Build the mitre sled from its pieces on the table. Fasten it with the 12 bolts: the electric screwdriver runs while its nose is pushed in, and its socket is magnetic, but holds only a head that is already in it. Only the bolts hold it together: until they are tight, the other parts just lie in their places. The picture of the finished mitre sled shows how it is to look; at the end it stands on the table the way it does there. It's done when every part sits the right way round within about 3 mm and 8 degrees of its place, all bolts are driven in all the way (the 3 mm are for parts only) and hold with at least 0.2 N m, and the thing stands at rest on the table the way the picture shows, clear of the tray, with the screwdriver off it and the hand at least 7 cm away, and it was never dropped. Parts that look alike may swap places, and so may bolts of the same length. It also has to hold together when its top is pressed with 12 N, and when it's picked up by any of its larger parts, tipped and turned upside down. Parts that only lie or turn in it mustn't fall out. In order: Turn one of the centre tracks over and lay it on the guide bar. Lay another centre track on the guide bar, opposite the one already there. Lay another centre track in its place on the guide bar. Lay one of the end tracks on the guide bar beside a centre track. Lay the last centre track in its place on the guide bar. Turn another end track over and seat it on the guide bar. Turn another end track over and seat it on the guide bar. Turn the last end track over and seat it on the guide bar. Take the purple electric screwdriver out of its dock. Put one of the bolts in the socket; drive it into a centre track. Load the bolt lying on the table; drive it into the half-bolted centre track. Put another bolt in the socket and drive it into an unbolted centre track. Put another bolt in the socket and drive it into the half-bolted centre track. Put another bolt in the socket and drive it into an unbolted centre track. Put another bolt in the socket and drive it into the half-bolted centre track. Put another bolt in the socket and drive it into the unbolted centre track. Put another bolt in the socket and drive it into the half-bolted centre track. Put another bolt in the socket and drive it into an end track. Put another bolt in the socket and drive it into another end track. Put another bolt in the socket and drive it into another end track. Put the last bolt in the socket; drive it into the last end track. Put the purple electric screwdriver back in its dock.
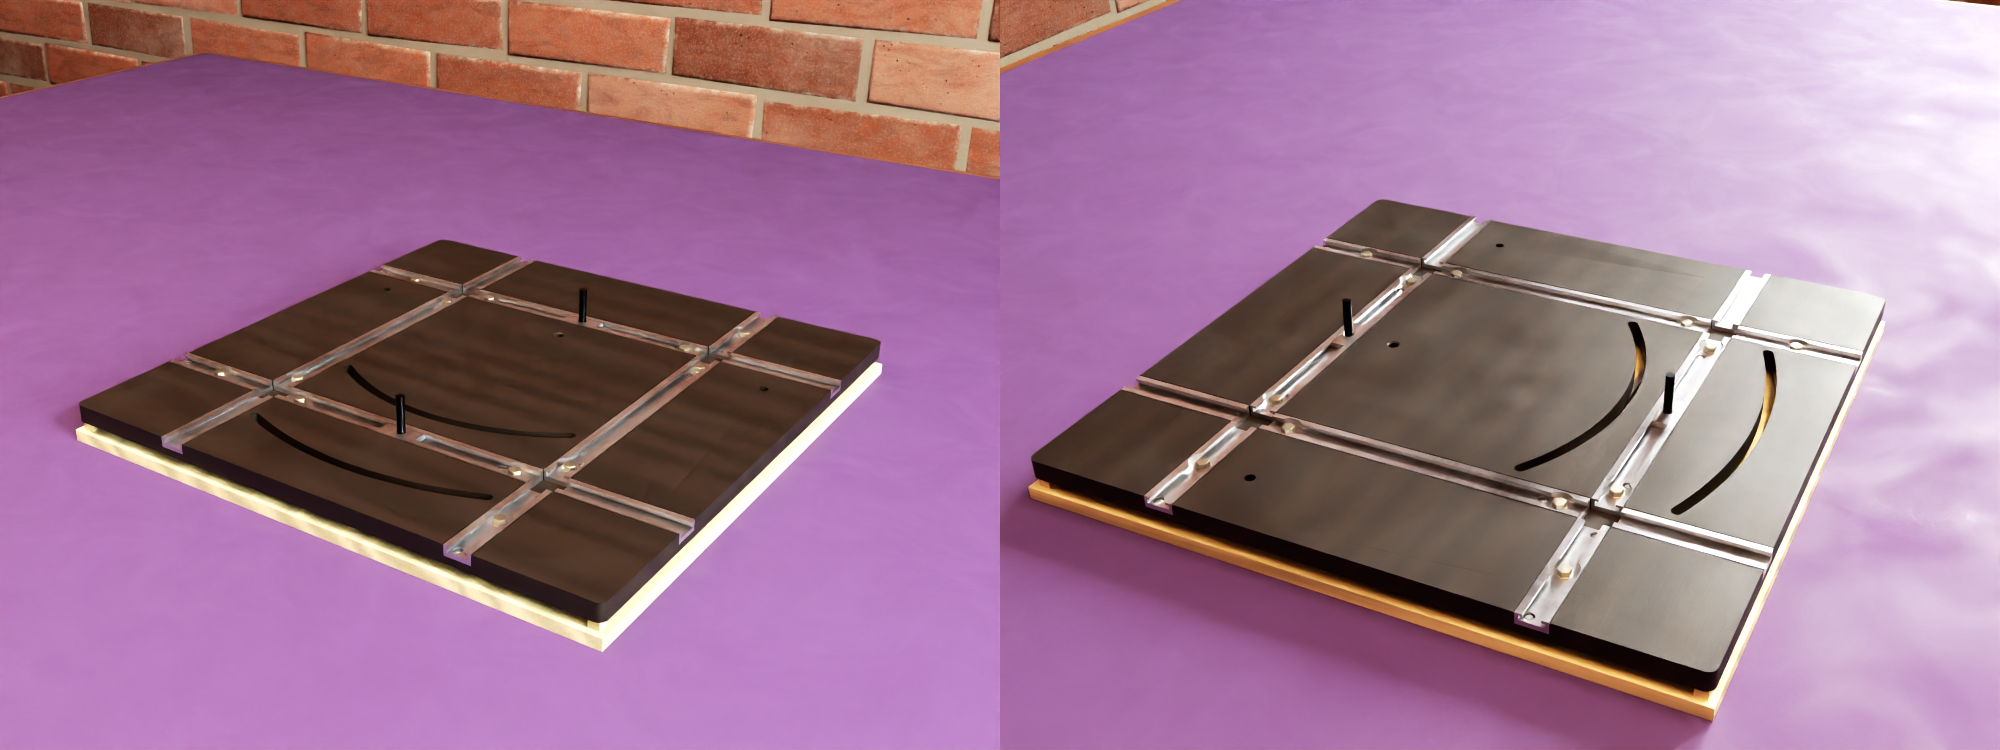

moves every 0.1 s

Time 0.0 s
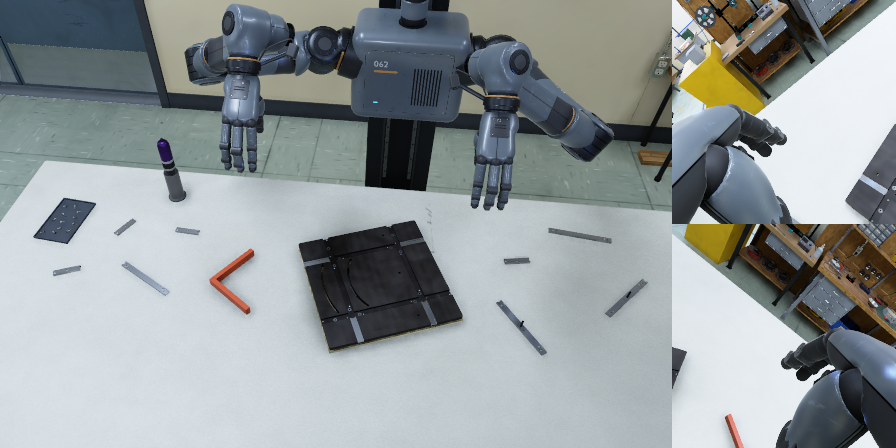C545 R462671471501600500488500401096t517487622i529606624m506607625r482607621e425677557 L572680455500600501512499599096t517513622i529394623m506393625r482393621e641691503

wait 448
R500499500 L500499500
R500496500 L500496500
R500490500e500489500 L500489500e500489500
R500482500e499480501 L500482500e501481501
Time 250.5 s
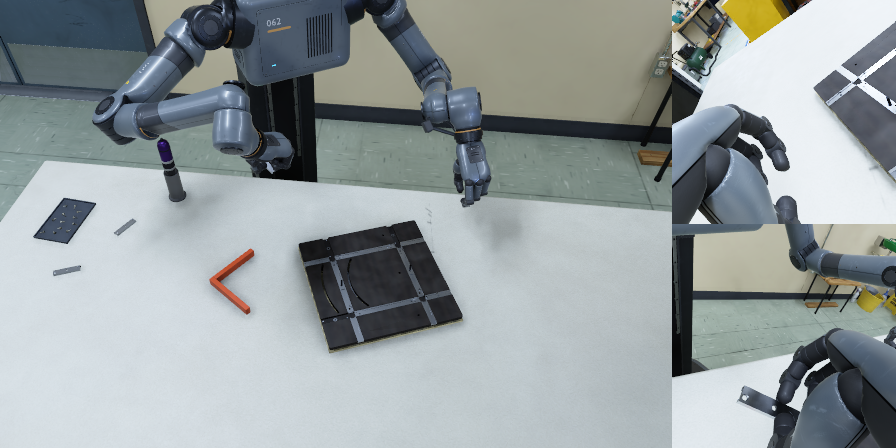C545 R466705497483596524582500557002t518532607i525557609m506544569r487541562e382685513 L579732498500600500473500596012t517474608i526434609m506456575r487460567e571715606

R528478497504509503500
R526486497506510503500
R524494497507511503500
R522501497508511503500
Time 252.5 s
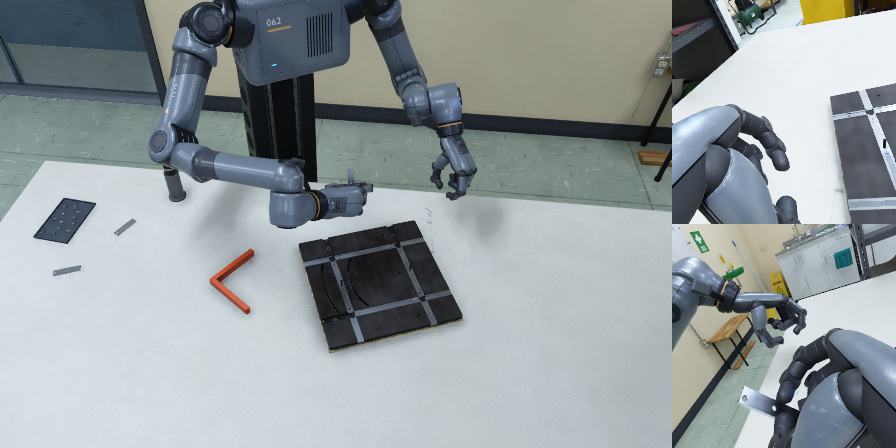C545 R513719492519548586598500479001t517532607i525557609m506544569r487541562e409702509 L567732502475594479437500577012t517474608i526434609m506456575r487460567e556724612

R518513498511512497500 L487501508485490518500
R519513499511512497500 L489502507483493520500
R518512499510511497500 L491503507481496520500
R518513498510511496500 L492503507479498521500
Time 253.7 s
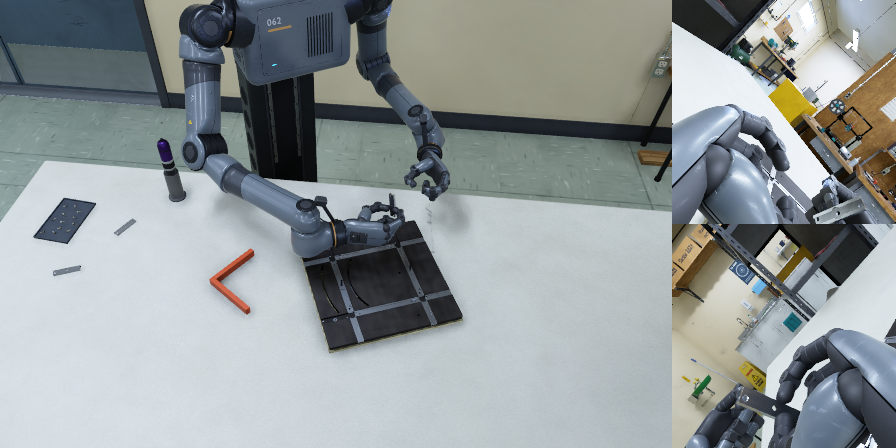C545 R538733490564502577577500436001t517532607i525557609m506544569r487541562e421719526 L551732503433505426426499567012t517474608i526434609m506456575r487460567e531724639

R507505500503505497500 L481500483495500505500
R504503500502503498500i500498500 L483500484498501502500e502504490
L488499488499500501500e507502494
L493500493
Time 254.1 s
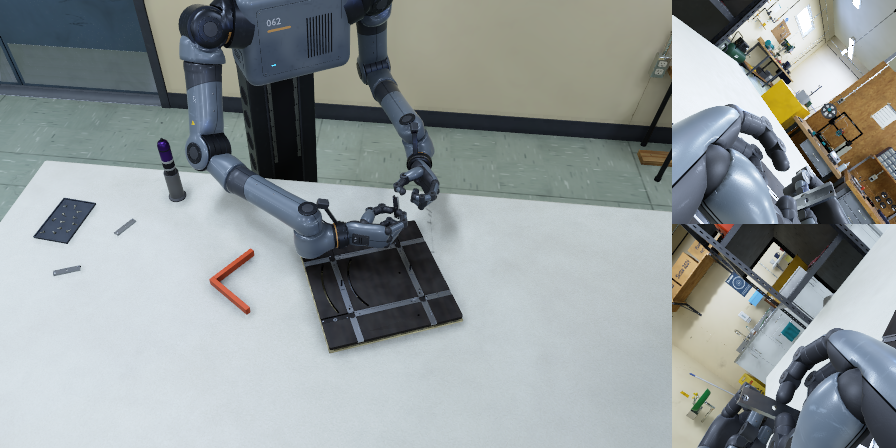C545 R540734489567498574574500433001t517533607i525557609m506544569r487541562e423720529 L545732497433500426426499567012t517474608i526434609m506456575r487460567e531726635

L497500497
Ri500497498
hold
hold
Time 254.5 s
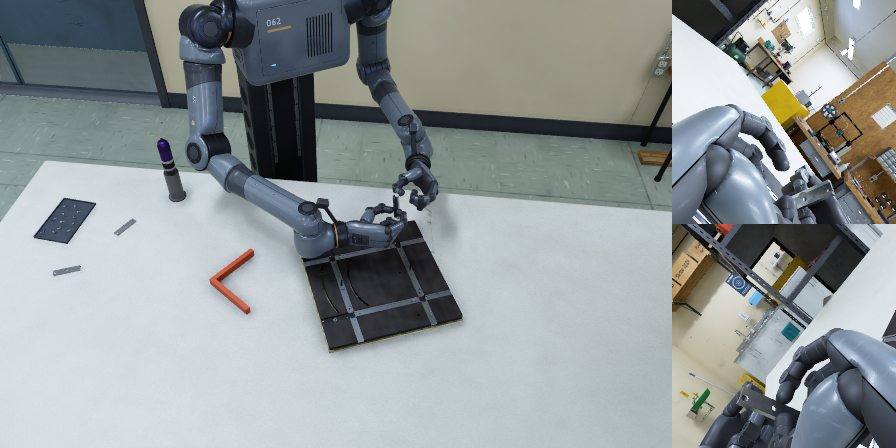C545 R539734489567499574574500433001t517532607i525556609m506544569r487541562e423720529 L544732496433500426426499567012t517474608i526434609m506456575r487460567e531726634

Ri500497499
hold
hold
hold
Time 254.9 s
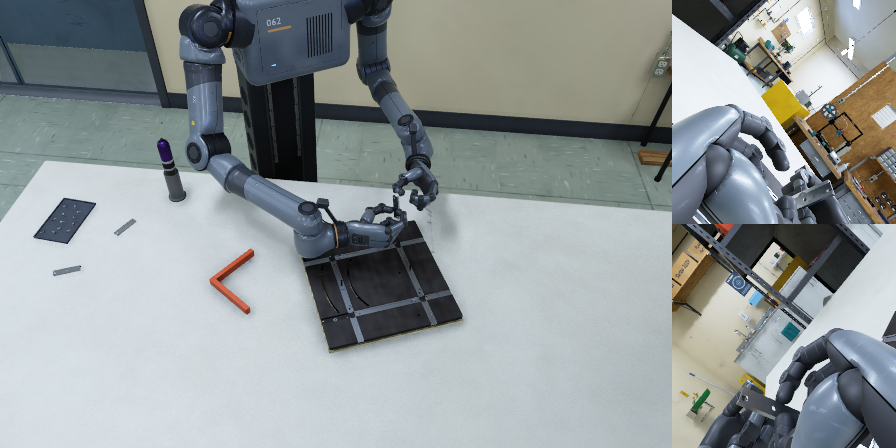C545 R539734489567499574574500433001t517532607i525556610m506544569r487541562e423720529 L544732497433500426426499567012t517474608i526434609m506456575r487460567e531726634

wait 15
Ri500497498
hold
hold
hold
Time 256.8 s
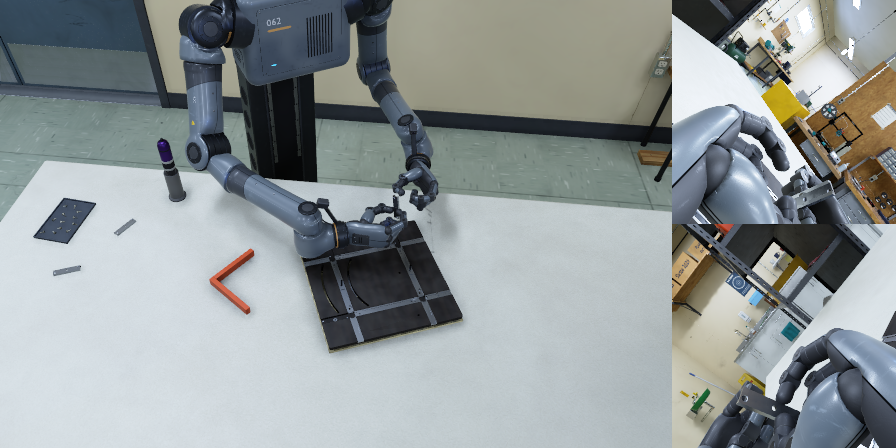C545 R539734489567499574574500433001t517532607i525556609m506544569r487541562e423720529 L544732497433500426426499567012t517474608i526434609m506456575r487460567e531726634

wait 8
L499499499
L498499498
L496499496499500500500
L494499494498499500500e506500497
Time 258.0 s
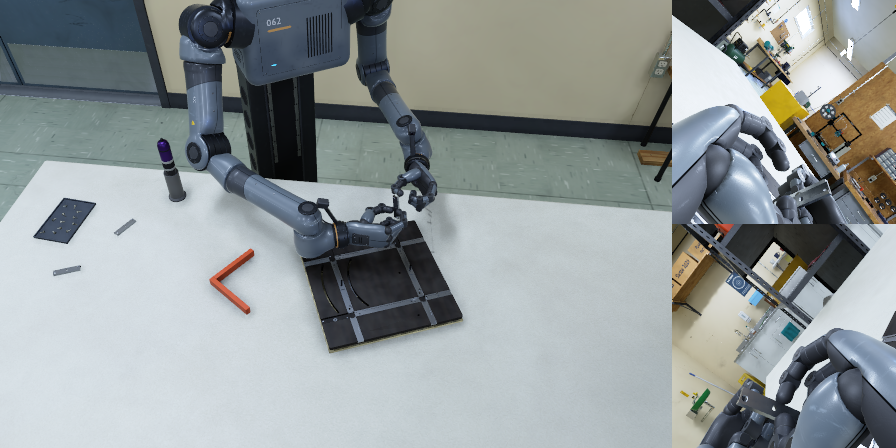C545 R539734489567499574574500433001t517532607i525556609m506544569r487541562e423720529 L543731495433499426426500567012t517474608i526434609m506456575r487460567e531727633

L492499492498499501500
L492500492498499501500e506501496
L492500492498499501500
L495500493
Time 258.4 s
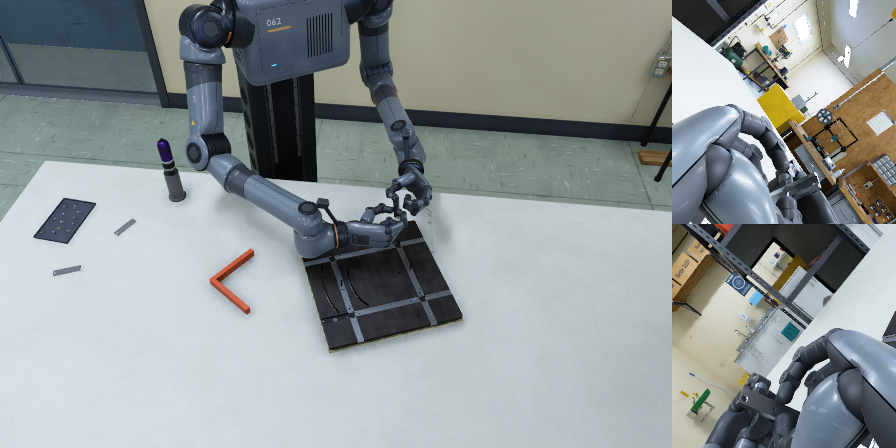C545 R539734489567499574574500433001t517532607i525556609m506544569r487541562e423720529 L540731492434496425425501566012t517474608i526434609m506456575r487460567e533727631

L495499494
L495499495e501500496
L496500497
L498500498
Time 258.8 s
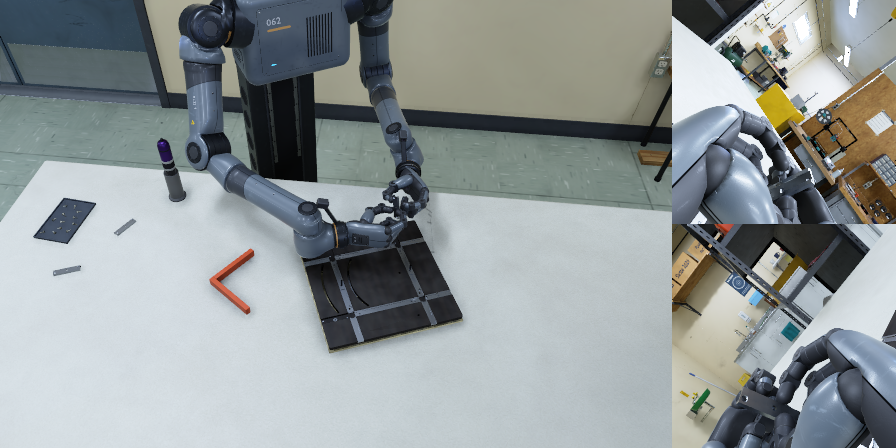C545 R539734489567499574574500433001t517532607i525556609m506544569r487541562e423720529 L538731490434496425425501566012t517474608i526434609m506456575r487460567e533727630

Le504500500
hold
hold
hold
Lt500496500i500504500
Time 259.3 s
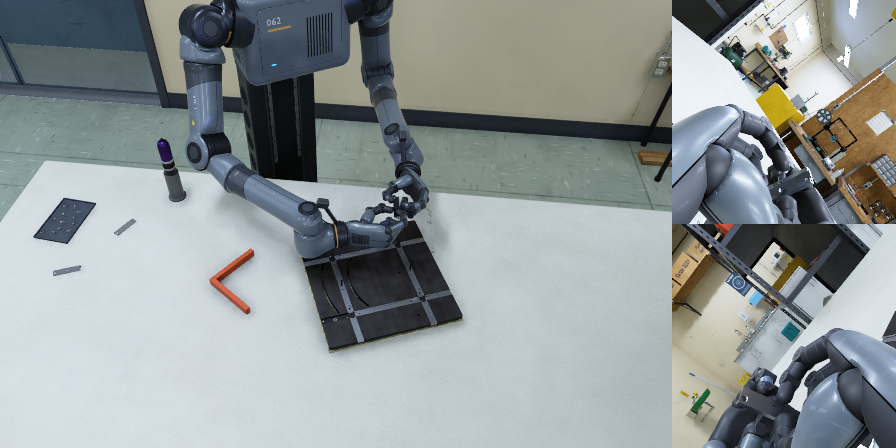C545 R539734489567499574574500433001t517532607i525556609m506544569r487541562e423720529 L538731489434496425425501566012t517474608i526434609m506456575r487460567e534727630

Lt500495500i500506500
hold
Lt500497500i500506500
Li500506500
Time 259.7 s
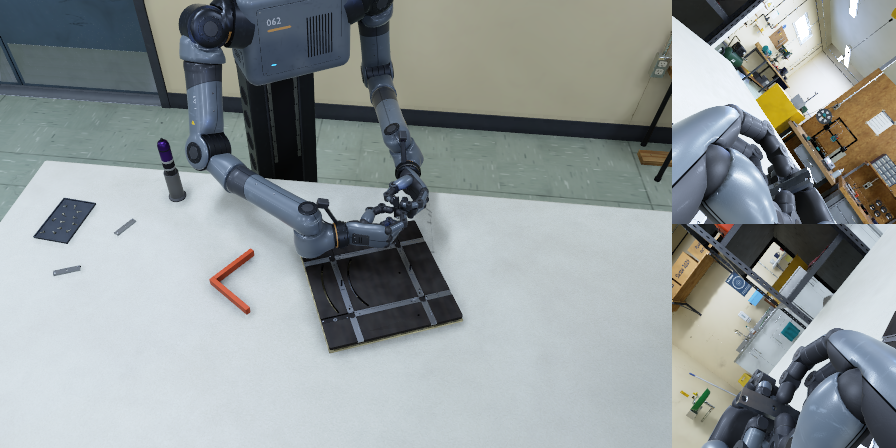C545 R539734489567499574574500433001t517532607i525556609m506544569r487541562e423720529 L538731490434496425425501566003t517469608i525441610m506456575r487460567e534727630

Li500506500
Lt500498500i500500499
Lt500496500i500499499
Lt500500499i500503498
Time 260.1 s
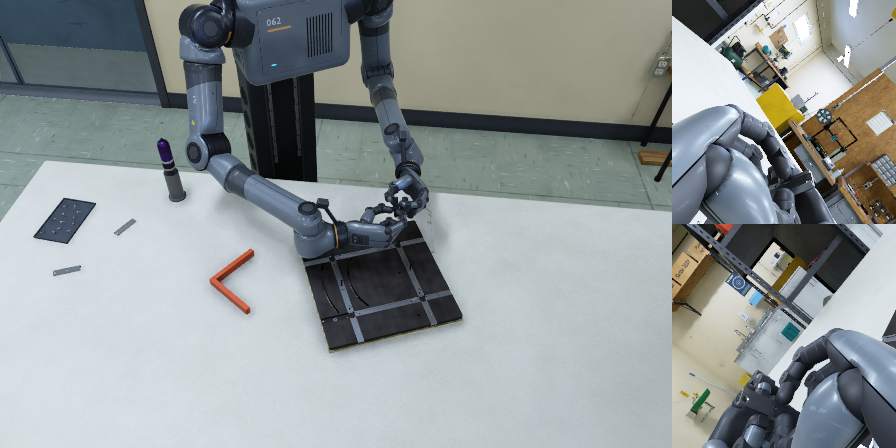C545 R539734489567499574574500433002t517532607i525556609m506544569r487541562e423720529 L538731489434496425425501566001t517467608i525442609m506456575r487460567e534727630

Lt500499499i500506498m500500498r500500498
Lt500500499m500500497r500500497
hold
Li500504498m500500497r500500497
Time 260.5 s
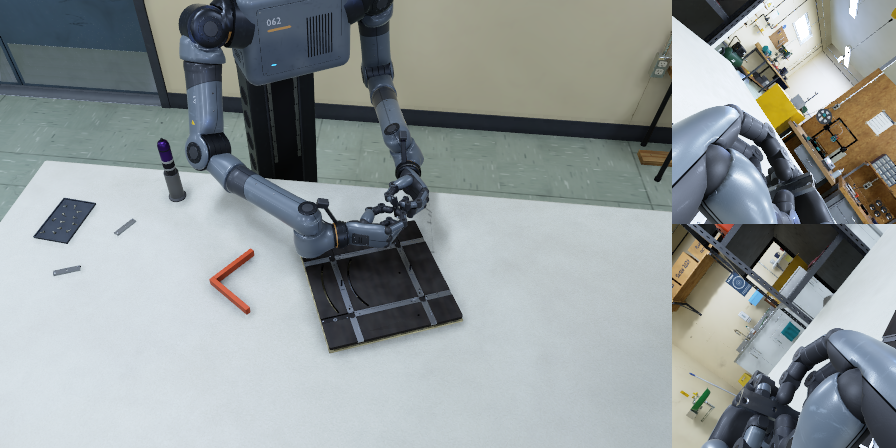C545 R539734490567499574574500433002t517531607i525556609m506544569r487541562e423720529 L538731489434496425425501566002t517468608i525444610m506456572r487460564e534727630

Rt502504499 Lm500500497
Lr500499498
hold
Lm500500499
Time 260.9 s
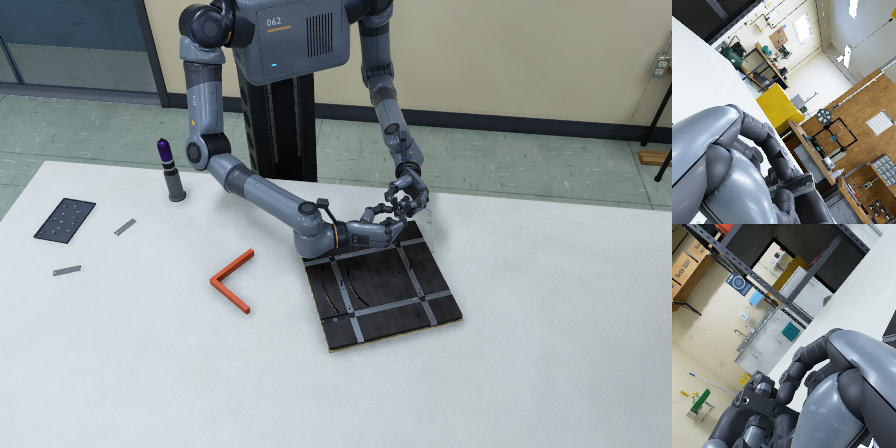C545 R539734490567499574574500433002t517531608i525555609m506544569r487541562e423720529 L538731489434496425425501566002t517468608i525444610m506456569r487459562e534727629

Lr500500499
Rt501502499i500499499
Rt500500499i500501500
Rt500499500
Rt500498500i500502500 Lt501498499
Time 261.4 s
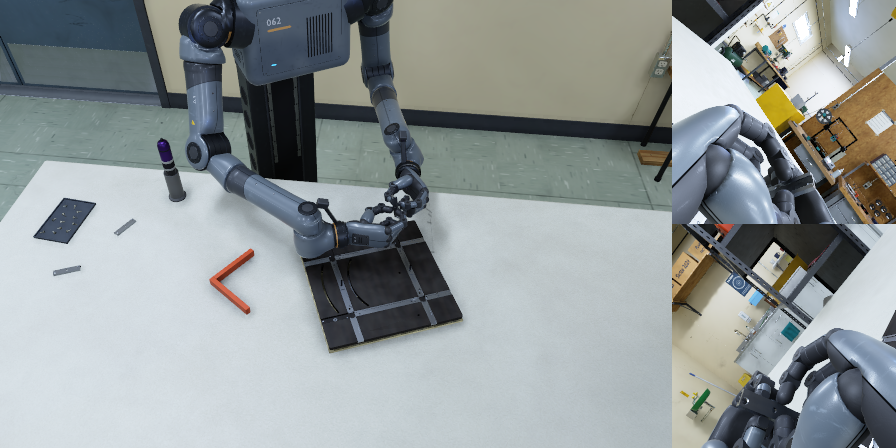C545 R539734489567499574574500433003t517531608i525556609m506544569r487541562e423720529 L538731489434496425425501566002t517468608i525444610m506456569r487459561e534727630

Rt500498500i500503500
Rt500497500i500504500
Rt501493500i501509500m500500502r500499502
R500500500t501495500m500500504r500499503 Li500503499
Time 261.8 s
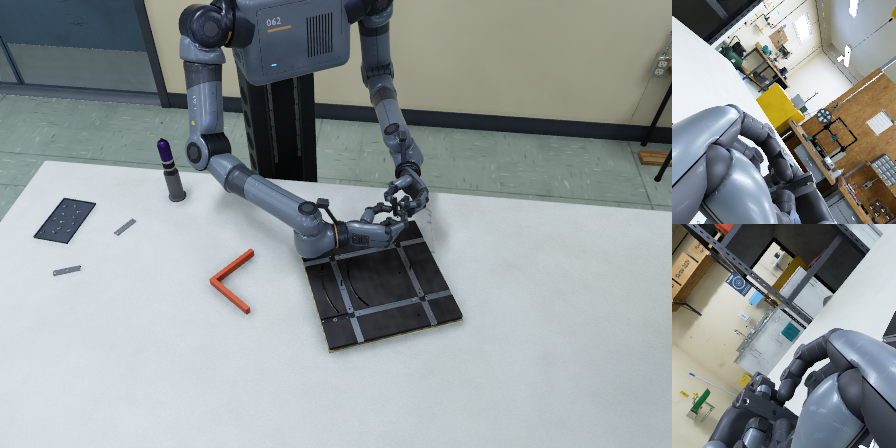C545 R539734489567499574574500433009t517527608i525561609m506544570r487541562e423720529 L538731490434496425425501566002t518469608i525445609m506456569r487459561e534727630

Rt501499500m500500504r500499504
Rt500502500m500500503
R499500499m500500502r500500502
R496500497
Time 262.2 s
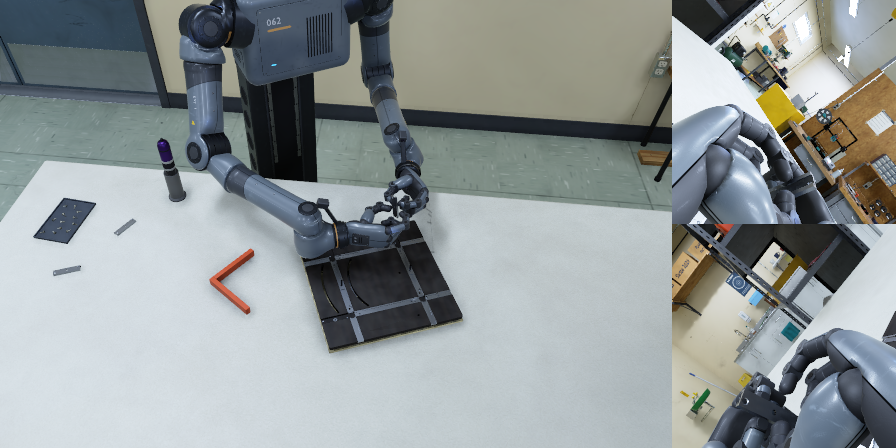C545 R539734489567499574574500433013t517526608i526566609m506544574r487540566e423720529 L538731490434496425425501566002t518469608i525445610m506456569r487459561e534727630

R493500493t500501500
R490500490
R490499489
R492500491
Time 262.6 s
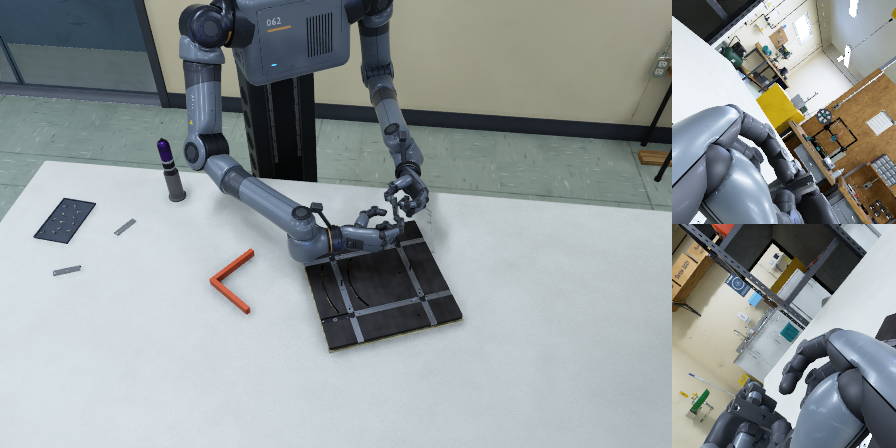C545 R536734485567499574574500433012t517526608i526566609m506544575r487540566e422719527 L538731489434496425425501566002t518469608i525445610m506456569r487459561e534727630

R495500494
hold
hold
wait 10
Li500502499
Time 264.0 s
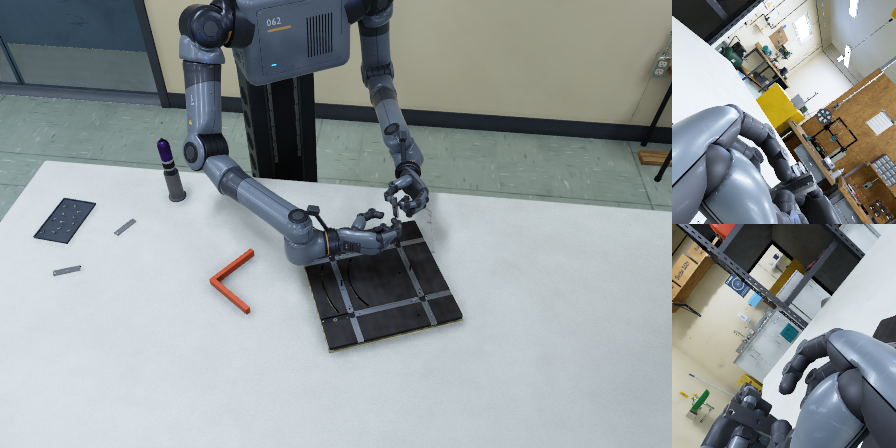C545 R534734484567499574574500433012t517526608i526566609m506544575r487540566e422719527 L538731490434496425425501566002t518469608i525445610m506456569r487459561e534727630

hold
Lt500497498
hold
hold
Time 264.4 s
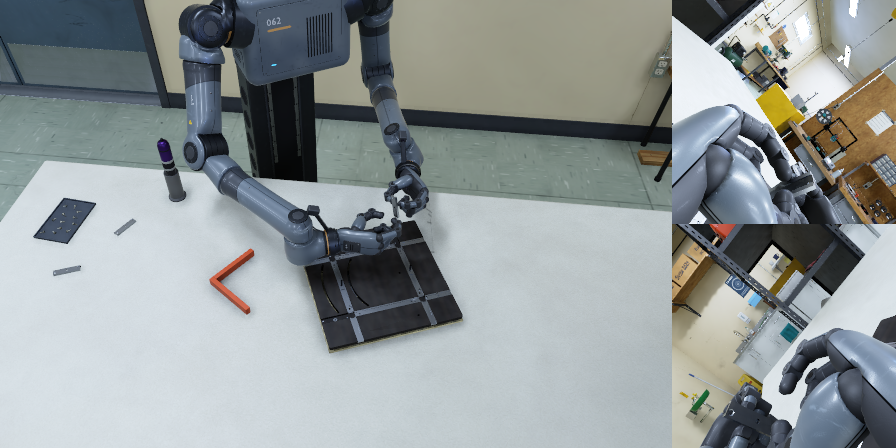C545 R534734484567499574574500433012t517526608i526566609m506544575r487540566e422719527 L538731490434496425425501566002t517469607i525445610m506456569r487459561e534727630

Lt500497499
hold
Li500503498
hold
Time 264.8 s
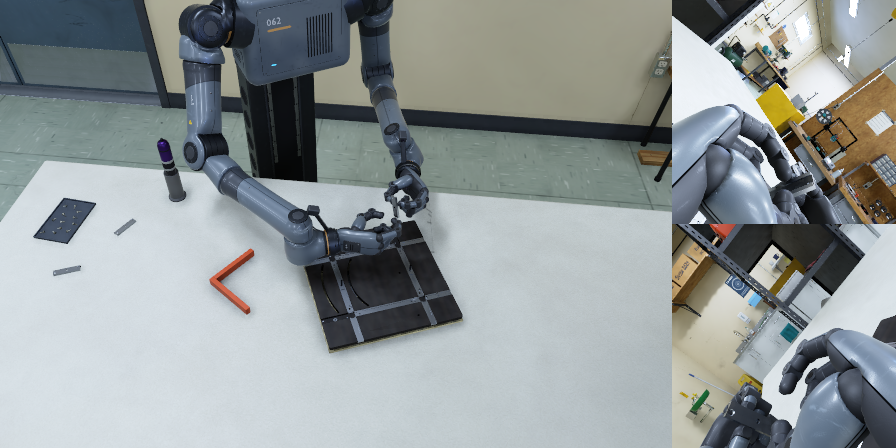C545 R534734484567499574574500433012t517526608i526566609m506544575r487540566e422719527 L538731490434496425425501566002t517468607i525445610m506456569r487459561e534727630

hold
hold
hold
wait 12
R499500499 L501500501
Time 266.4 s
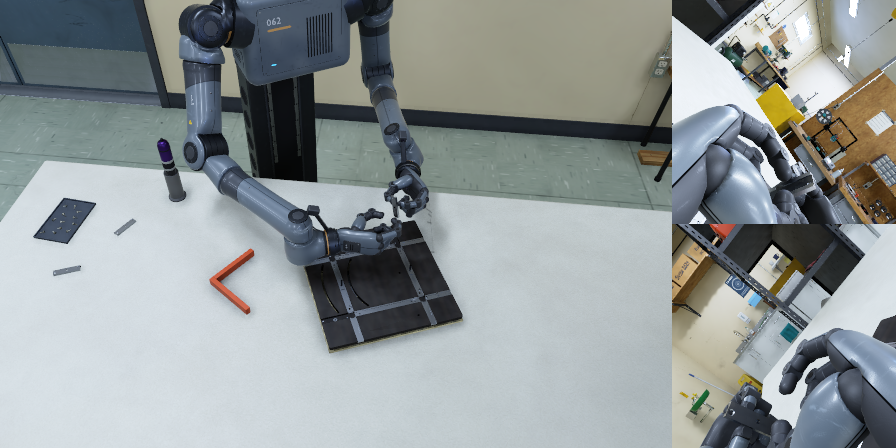C545 R534734484567499574574500433012t517526608i526566609m506544575r487540566e422719527 L538731490434496425425501566002t517469607i525445610m506456569r487459561e534727630

R497500497 L502501503
R494500495 L504502506
R491500492498500502500 L505502508500501499500
R488496488495500505500 L505503507501502498500
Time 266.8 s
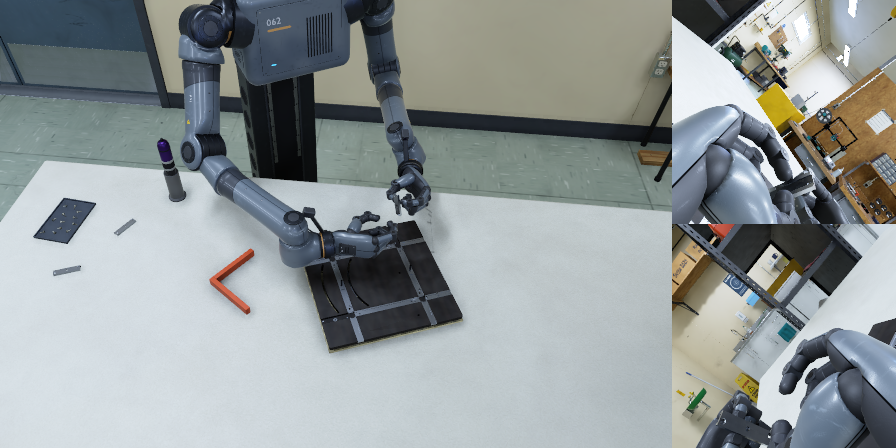C545 R531734481567502574574500433012t517526608i526566609m506544575r487540566e421718526 L540732492433497425425501567002t517469607i525445610m506456569r487459561e539726632

R486490485492500507500 L502503505503504497500
R483485483488500511500e475484482 L498502503505506496500
R480480482483500515500 L495502501506507495500
R479475482480501517500 L493503498506508493500
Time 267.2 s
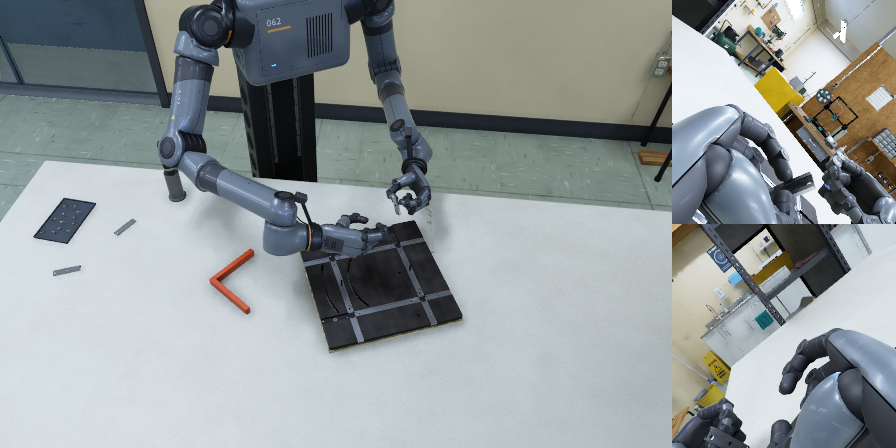C545 R523728473564530570574500432012t517526608i526566609m506544575r487540566e411712519 L538734493427507432432501573002t517469607i525445610m506456569r487459561e539726633

R481474483479501518500 L491503497507509492500
R482473483479500519500 L491504497507510492500t501497499
R481473483479501520500 L491503497507510491500
R481475484479502520500 L490503497507509491500
